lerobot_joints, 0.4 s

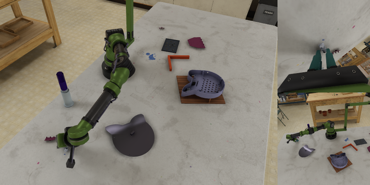R joints 48 79 -62 53 -4 100 107, 61 -519 22, -58 13 -81, -61 -72 32, 19. Camera 542 -841 811, -31 64 -70, 90 44 1
{"j1.pos": 48.0, "j2.pos": 78.6, "j3.pos": -61.8, "j4.pos": 53.3, "j5.pos": -3.8, "j6.pos": 99.9, "j7.pos": 106.9, "grip.pos": 20}

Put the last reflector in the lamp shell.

{"j1.pos": 47.9, "j2.pos": 78.1, "j3.pos": -62.0, "j4.pos": 53.3, "j5.pos": -4.2, "j6.pos": 100.3, "j7.pos": 106.5, "grip.pos": 8}
